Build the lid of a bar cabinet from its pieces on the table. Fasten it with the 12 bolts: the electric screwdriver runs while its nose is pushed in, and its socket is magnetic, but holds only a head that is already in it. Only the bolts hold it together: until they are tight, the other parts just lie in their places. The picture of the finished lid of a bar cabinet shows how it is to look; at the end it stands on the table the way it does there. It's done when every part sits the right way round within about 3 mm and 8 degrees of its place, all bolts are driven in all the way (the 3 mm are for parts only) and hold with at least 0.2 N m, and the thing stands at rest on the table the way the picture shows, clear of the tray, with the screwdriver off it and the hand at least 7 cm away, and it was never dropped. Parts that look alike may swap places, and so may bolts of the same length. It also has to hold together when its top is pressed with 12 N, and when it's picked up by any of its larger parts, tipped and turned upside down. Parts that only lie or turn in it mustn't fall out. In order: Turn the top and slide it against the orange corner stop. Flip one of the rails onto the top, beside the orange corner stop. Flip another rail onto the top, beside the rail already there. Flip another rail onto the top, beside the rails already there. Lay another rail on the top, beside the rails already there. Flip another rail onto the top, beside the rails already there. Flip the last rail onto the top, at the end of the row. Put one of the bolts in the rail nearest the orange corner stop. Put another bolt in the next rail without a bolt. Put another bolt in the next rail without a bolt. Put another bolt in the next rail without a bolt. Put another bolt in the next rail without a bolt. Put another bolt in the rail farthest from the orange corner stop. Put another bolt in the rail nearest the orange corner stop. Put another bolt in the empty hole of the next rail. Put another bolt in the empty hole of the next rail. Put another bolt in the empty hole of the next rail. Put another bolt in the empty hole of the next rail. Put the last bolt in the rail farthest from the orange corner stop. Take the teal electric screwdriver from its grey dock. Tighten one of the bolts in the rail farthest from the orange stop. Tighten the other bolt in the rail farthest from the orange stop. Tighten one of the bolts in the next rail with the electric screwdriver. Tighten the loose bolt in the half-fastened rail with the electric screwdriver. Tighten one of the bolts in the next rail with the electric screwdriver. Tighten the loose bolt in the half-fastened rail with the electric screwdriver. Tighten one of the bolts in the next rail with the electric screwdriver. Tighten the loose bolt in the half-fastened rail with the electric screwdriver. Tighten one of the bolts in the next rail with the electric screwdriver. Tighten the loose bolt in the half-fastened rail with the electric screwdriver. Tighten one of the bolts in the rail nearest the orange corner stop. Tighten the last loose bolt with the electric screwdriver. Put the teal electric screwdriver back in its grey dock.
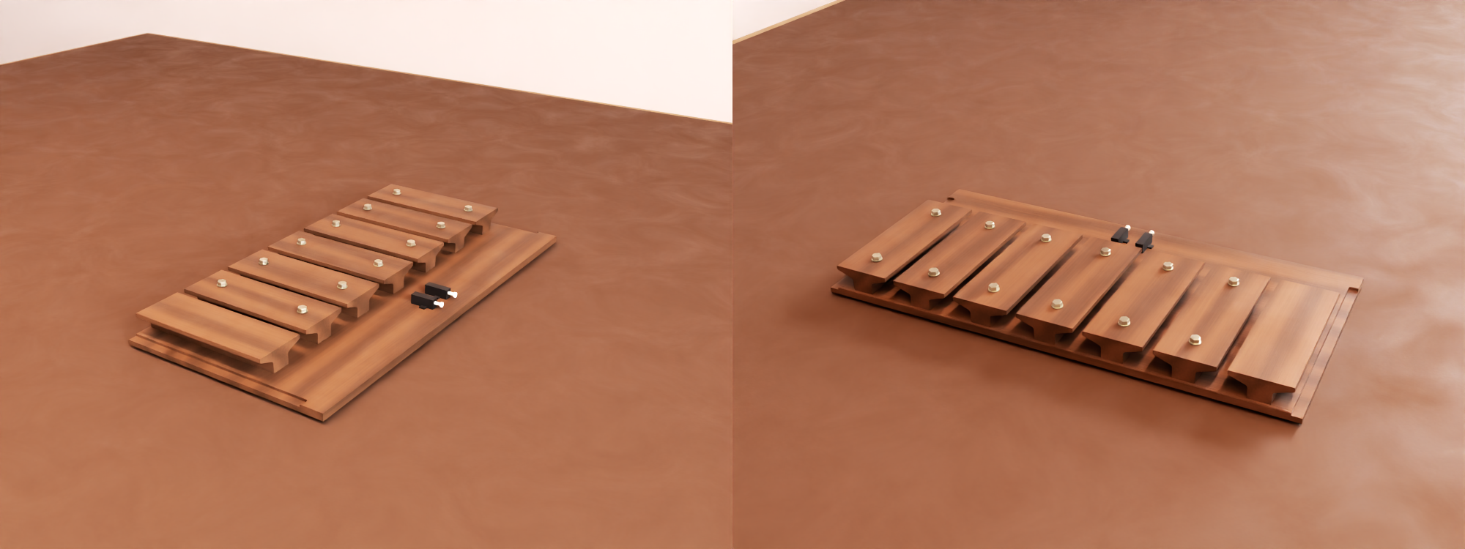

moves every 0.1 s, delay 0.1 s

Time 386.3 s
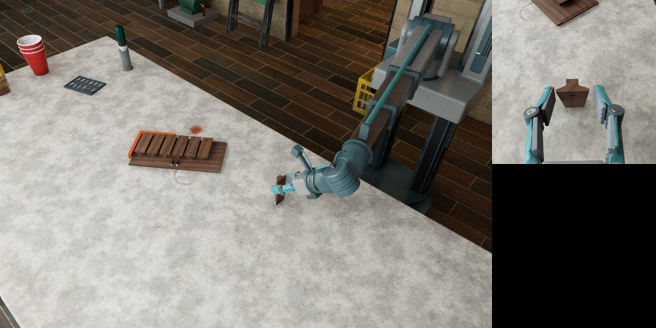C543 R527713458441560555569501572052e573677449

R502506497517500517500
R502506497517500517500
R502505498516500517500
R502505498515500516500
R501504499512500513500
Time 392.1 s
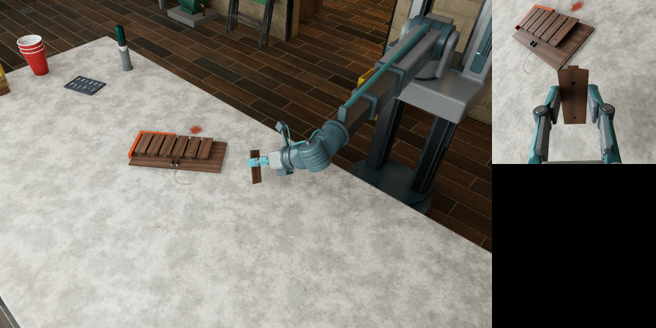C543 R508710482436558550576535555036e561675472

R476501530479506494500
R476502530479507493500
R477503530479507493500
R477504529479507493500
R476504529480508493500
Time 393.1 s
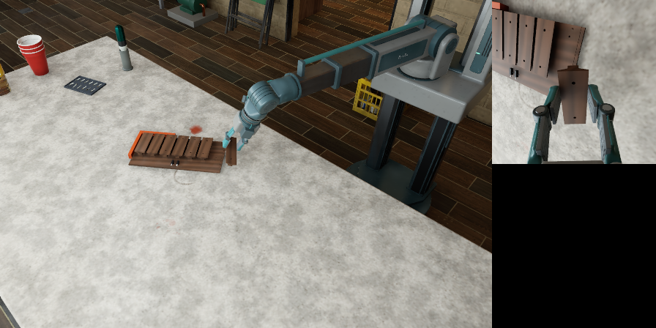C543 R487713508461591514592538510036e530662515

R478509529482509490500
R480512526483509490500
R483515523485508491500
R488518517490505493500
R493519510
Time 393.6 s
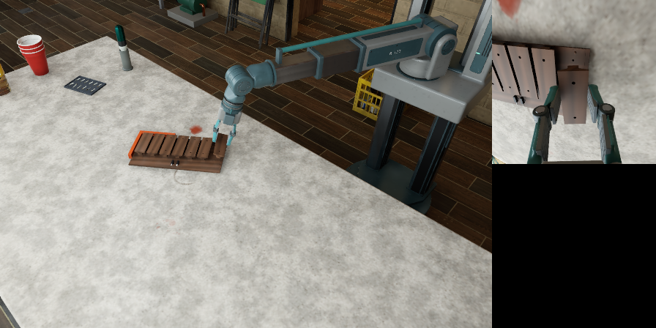C543 R479718519473596496596526491036e518663531

R498514504498501499500
hold
hold
hold
hold
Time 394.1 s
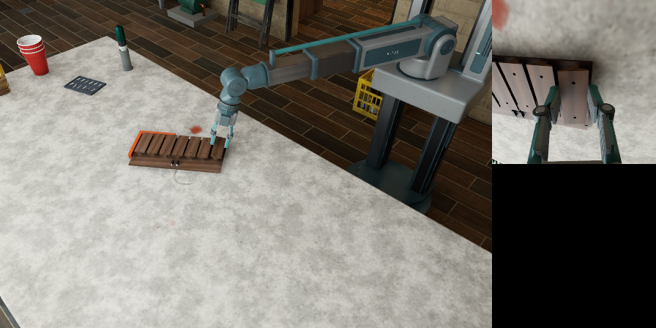C543 R478723522476597492597523488036e515668535

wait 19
R499501500
R499502500501500500500
R499503500
hold
R500502500
R500502500
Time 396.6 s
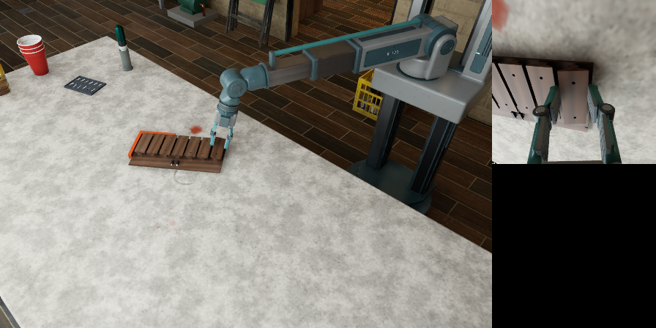C543 R478724522476597492597523488036e515668535

hold
R500502500
hold
R500502500
hold
R500500500
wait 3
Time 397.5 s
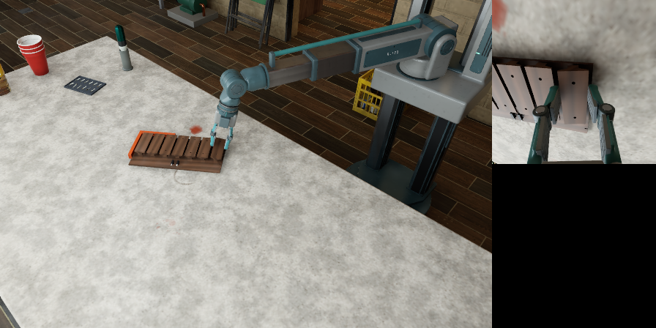C543 R478724522476597492597523488036e515669535

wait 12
R500500500500500500514
R500500500500500500512
hold
hold
hold
hold
hold
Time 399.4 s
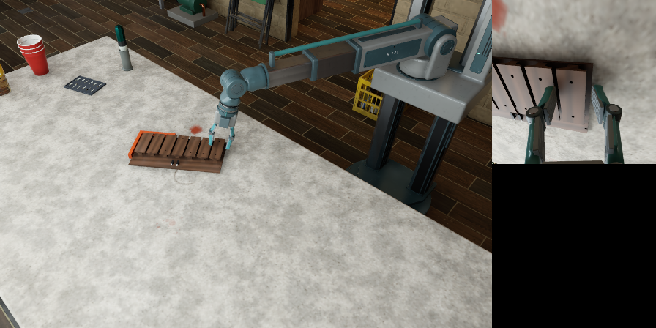C543 R478724522476597492597523488048e515669535

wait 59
R500498500
R499493500
R497487499500500499500
R491479497501500498500
R483473493502500495500
R474468489503500492500
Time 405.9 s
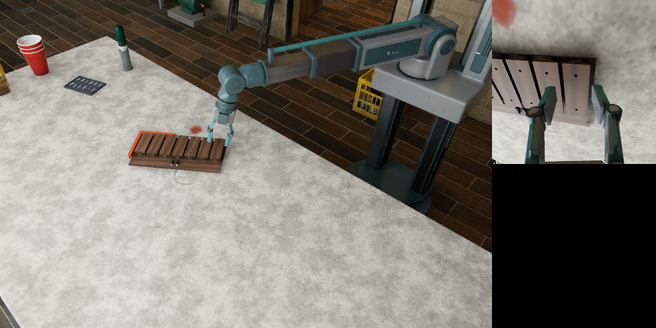C543 R476720521477597493597522488048e513666534

R470467487503500491500
R475471489502500493500
R484478493501500496500
R494488497501500498500
hold
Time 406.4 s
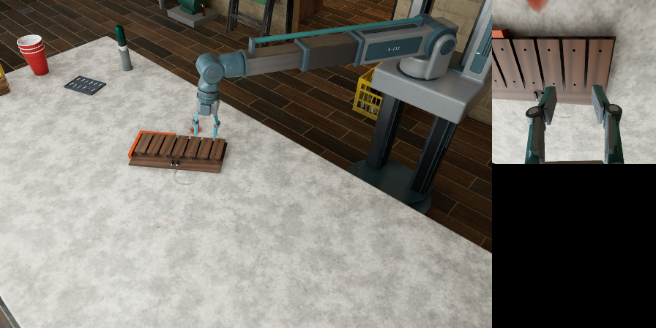C543 R466708517487599496599513489048e498654528

R500499500
hold
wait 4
B500498500
B500494500
B500487500
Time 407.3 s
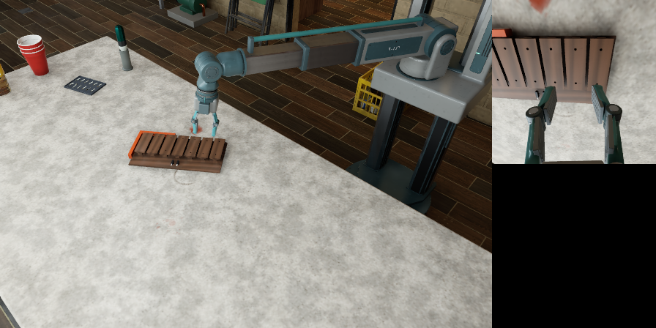C543 R466707517487599496599512489048e497653528

B500479500
B500471500
B500464500
B500458500
B500452500
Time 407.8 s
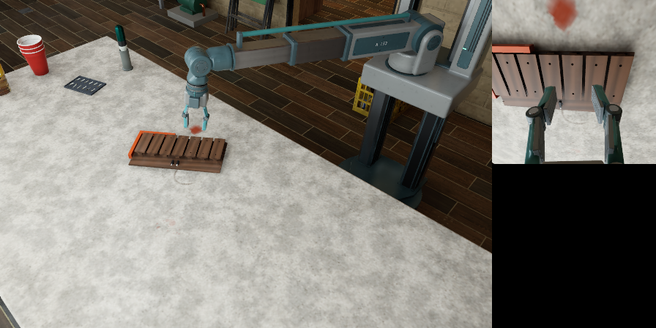C543 R456707527487599496599512489048e489653536

B500446499
B500441499
B500437500
B500433500
B500430500
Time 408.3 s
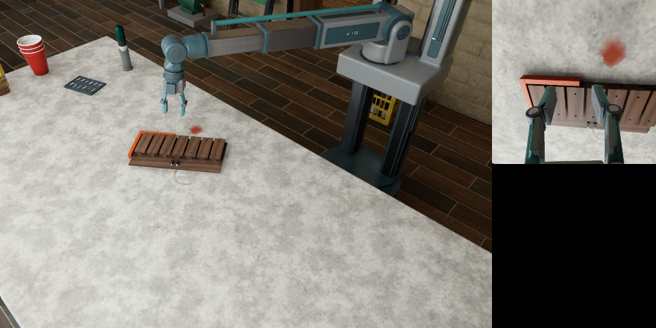C543 R435707548487599496599512488048e468653556

B500427499
B500425500
B500424500
B501424500
B501424499
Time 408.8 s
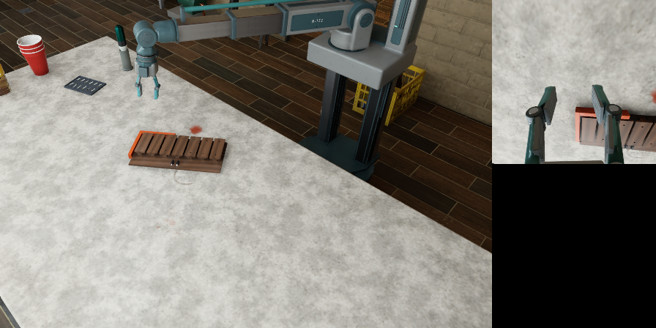C543 R407707575487599496599512488048e441653582

B500425499
B500427500
B500430500
B500434500
B500438499
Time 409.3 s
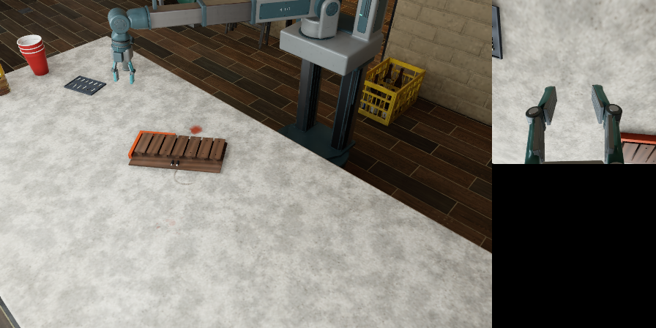C543 R380707601487599496599512488048e413653609

B500442500
B501447500
B501452500
B500458499
B500465500
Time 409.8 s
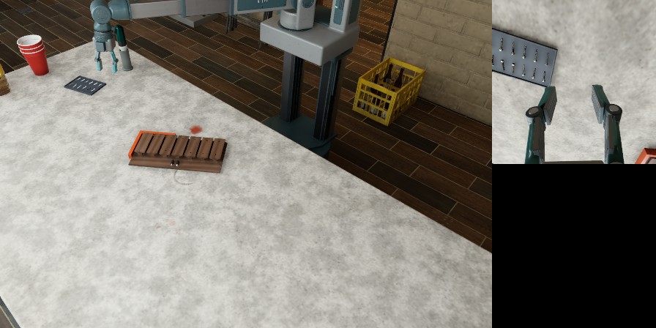C543 R360707621487599496599512488048e392653630

B500473500
B500480500
B500487500
B500494500
hold
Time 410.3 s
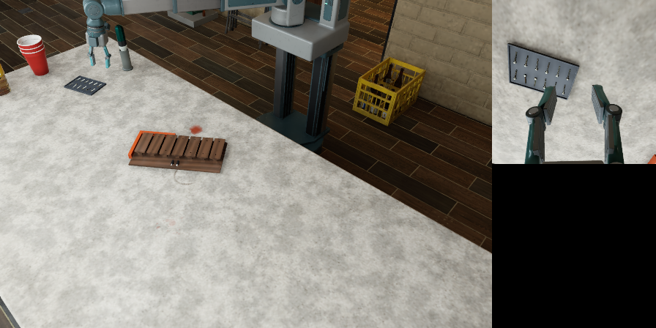C543 R351707629487599496599512488048e383653639

hold
hold
hold
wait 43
R500498500
R500493500
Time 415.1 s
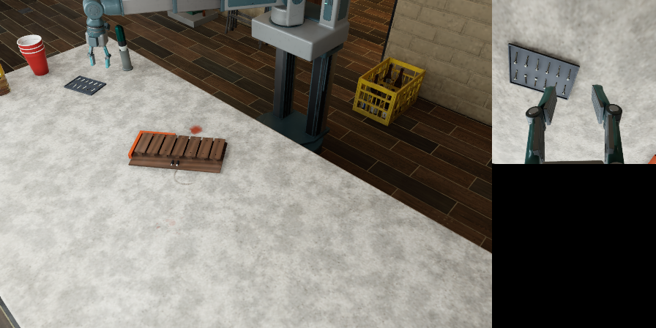C543 R352707629487599496599512488048e382653639

R498488499500501500462
R492484499500504499500
R484488498499508498500
R472500498498514497500
R463515497497518495500
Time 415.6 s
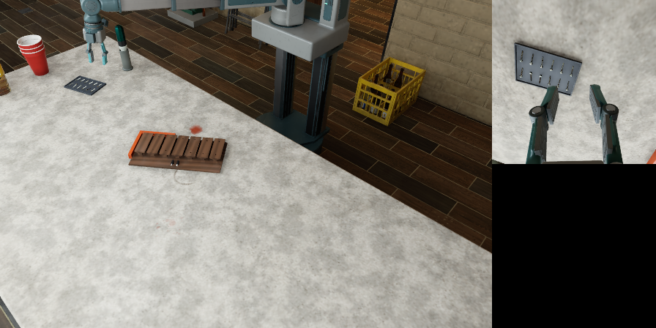C543 R350703629488599497598511484035e380649639

R457529497498521495500
R456538497498522494500
R459545497498521495500
R466545497498518496500
R478539497499512497500
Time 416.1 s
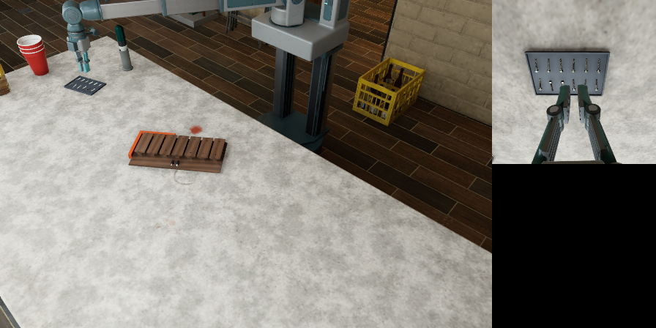C543 R333714628494600496590503457010e360658638

R488528498
R496515499500502500500
hold
hold
hold
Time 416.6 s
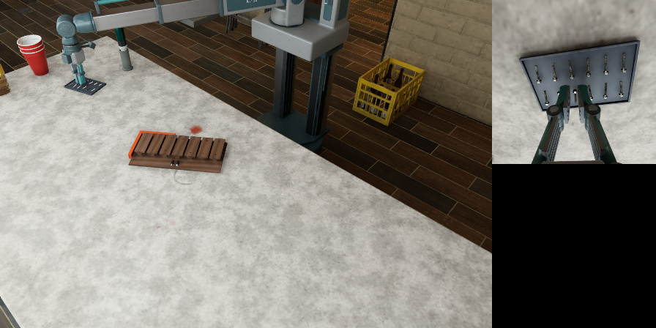C543 R327725627496600496585501447010e353668637

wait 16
R500501500
R500502500500499500500
R500504499500498500500
R500505498
R500506499
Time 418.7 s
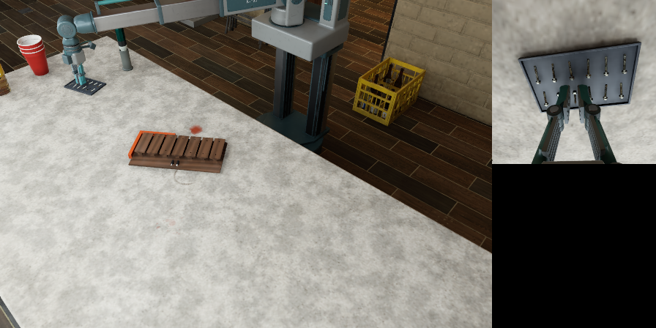C543 R327726627496600496586501448010e353669637

R500506499
R500505500
R500504500
R500503500
R500502500
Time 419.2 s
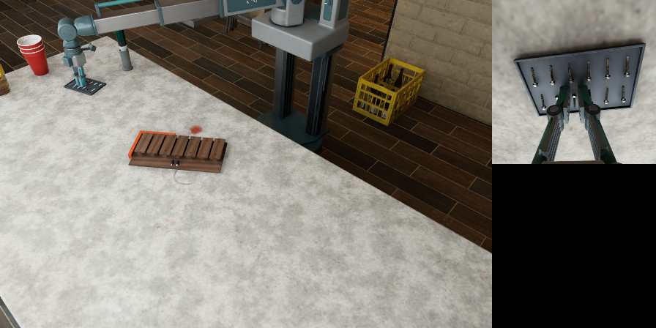C543 R327728626496600496586501449010e353671636

hold
R500502500
hold
R500500500
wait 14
R500500500500500500490
hold
hold
hold
hold
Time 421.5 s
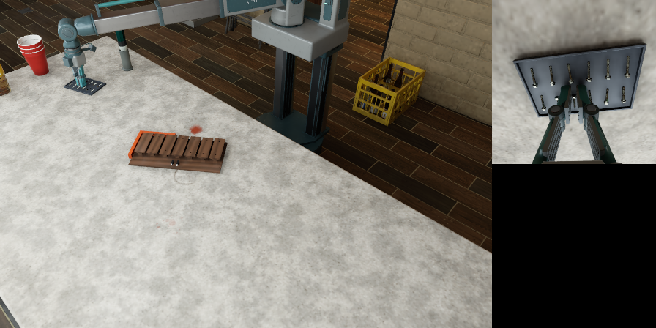C543 R327728626496600496586501449007e353671636

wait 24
R500500499
R501495498
R503488496500501499500
R512483487498505495500
R521482475497509491500
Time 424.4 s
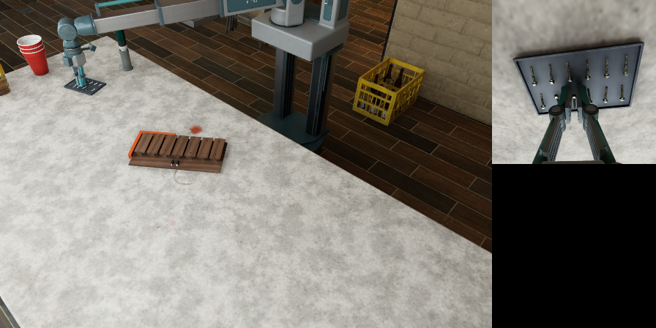C543 R328727626496600496586501449006e354670636

R530484465496513487500
R534486460496515484500
R535488459496516483500
R535491457496516483500
R535493456497516483500
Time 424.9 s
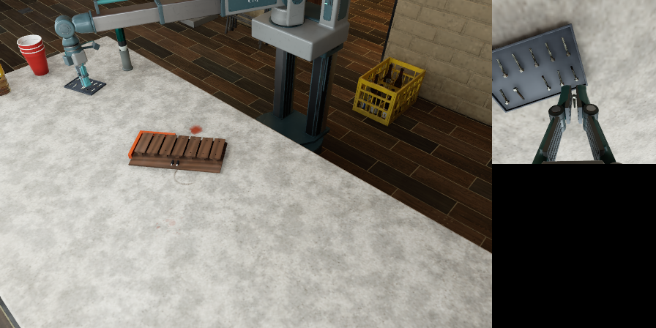C543 R339720613512599490574484435006e356664627

R536493456497515482500
R536494456498515482500
R536494456499515482500
R536494457500515481500
R537494458500515481500
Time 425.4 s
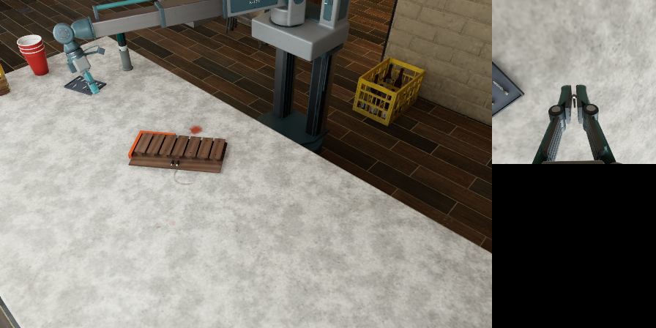C543 R354718594533593481551466421006e358665615

R536495459501514481500
R537496458501514481500
R537496457502513481500
R537496457502513480500
R537496457503512480500
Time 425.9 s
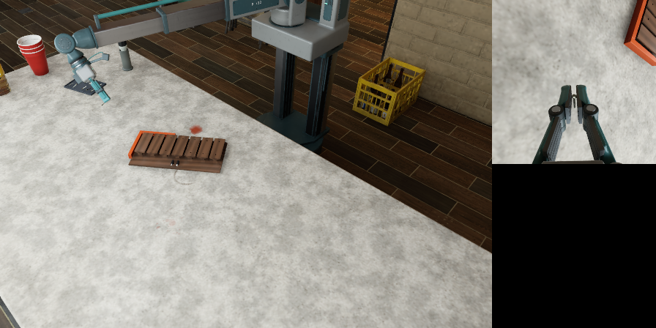C543 R370715576552581474523457413006e362669602

R536496457504512480500
R535496457504511480500
R535496457505511480500
R535498457505510479500
R536499456506510479500
